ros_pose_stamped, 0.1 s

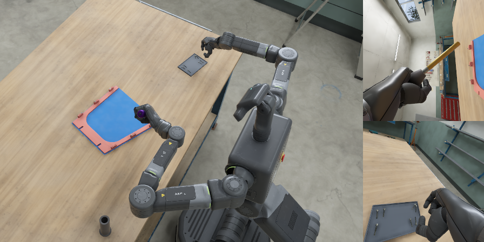R 510 -600 67, 20 15 -97, 67 -75 2, 11, tips 17 28 106, 17 65 108, 7 43 74, -10 40 66, -21 39 59. L 569 79 245, 87 33 -36, -47 74 -47, 0, tips 36 -63 103, 20 -36 71, 5 -35 71, -9 -30 67, -21 -29 65. Base. Camera 76 980 1631, 17 -57 -80, -89 -44 12
right_pose: {position: {x: 0.5100, y: -0.5997, z: 0.0667}, orientation: {x: -0.927, y: -0.355, z: -0.119, w: 0.033}}
right_gripper: {position: 0.0108}
right_thumb: {thumb_x: 0.0172, thumb_y: 0.0285, thumb_z: 0.1064}
right_index: {index_x: 0.0175, index_y: 0.0652, index_z: 0.1082}
right_middle: {middle_x: 0.0067, middle_y: 0.0433, middle_z: 0.0737}
right_ring: {ring_x: -0.0103, ring_y: 0.0399, ring_z: 0.0657}
right_little: {little_x: -0.0211, little_y: 0.0387, little_z: 0.0592}
left_pose: {position: {x: 0.5687, y: 0.0789, z: 0.2445}, orientation: {x: -0.354, y: 0.744, z: -0.047, w: 0.564}}
left_gripper: {position: 0.0000}
left_thumb: {thumb_x: 0.0356, thumb_y: -0.0629, thumb_z: 0.1034}
left_index: {index_x: 0.0196, index_y: -0.0358, index_z: 0.0711}
left_middle: {middle_x: 0.0053, middle_y: -0.0346, middle_z: 0.0707}
left_ring: {ring_x: -0.0087, ring_y: -0.0298, ring_z: 0.0666}
left_little: {little_x: -0.0211, little_y: -0.0286, little_z: 0.0653}
base: {forward: 0.0000, left: 0.0000, turn_left: 0.000}

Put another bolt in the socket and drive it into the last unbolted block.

right_pose: {position: {x: 0.5067, y: -0.5976, z: 0.0712}, orientation: {x: -0.927, y: -0.355, z: -0.120, w: 0.032}}
right_gripper: {position: 0.0111}
right_thumb: {thumb_x: 0.0172, thumb_y: 0.0283, thumb_z: 0.1064}
right_index: {index_x: 0.0175, index_y: 0.0653, index_z: 0.1082}
right_middle: {middle_x: 0.0067, middle_y: 0.0432, middle_z: 0.0736}
right_ring: {ring_x: -0.0103, ring_y: 0.0399, ring_z: 0.0653}
right_little: {little_x: -0.0209, little_y: 0.0387, little_z: 0.0593}
left_pose: {position: {x: 0.5644, y: 0.0818, z: 0.2478}, orientation: {x: -0.355, y: 0.745, z: -0.048, w: 0.563}}
left_thumb: {thumb_x: 0.0343, thumb_y: -0.0647, thumb_z: 0.1019}
left_index: {index_x: 0.0213, index_y: -0.0432, index_z: 0.0554}
left_middle: {middle_x: 0.0054, middle_y: -0.0445, middle_z: 0.0556}
left_ring: {ring_x: -0.0101, ring_y: -0.0436, ring_z: 0.0535}
left_little: {little_x: -0.0214, little_y: -0.0395, little_z: 0.0484}
